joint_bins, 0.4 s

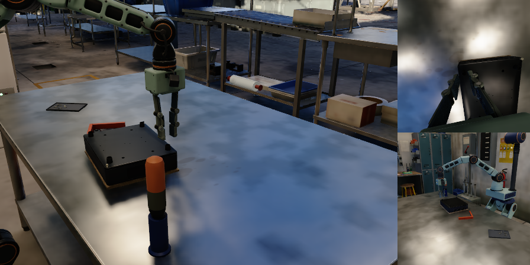R joints 20 50 -12 62 10 68 59, 603 -274 123, 0 0 -100, -100 -1 0, 27. Torso joints 281. Base. Camera 80 -1137 532, 55 74 -38, 80 -59 -1

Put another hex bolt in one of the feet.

128 128 128 128 128 128 128 49 128 128 154 128
